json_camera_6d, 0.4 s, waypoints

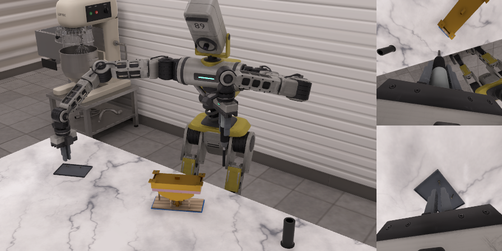R -549 145 2087, 2 91 41, 62 -34 71, 10. L 133 18 1701, 1 92 40, -36 -37 86, 31. Base. Camera 1031, -2 -91 -41
{"right": {"position": [-0.549, 0.145, 2.087], "rotation": [-0.788, -0.237, 0.568, 0.615, -0.338, 0.712], "gripper": 0.010}, "left": {"position": [0.133, 0.018, 1.701], "rotation": [-0.934, 0.149, -0.325, -0.357, -0.373, 0.856], "gripper": 0.031}, "base": [0.000, 0.000, 0.000]}

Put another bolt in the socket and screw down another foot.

{"right": {"position": [-0.546, 0.180, 2.106], "rotation": [-0.794, -0.238, 0.559, 0.608, -0.336, 0.720], "gripper": 0.010}, "left": {"position": [0.133, 0.016, 1.700], "rotation": [-0.934, 0.147, -0.326, -0.357, -0.372, 0.857], "gripper": 0.021}, "base": [0.000, 0.000, 0.000]}
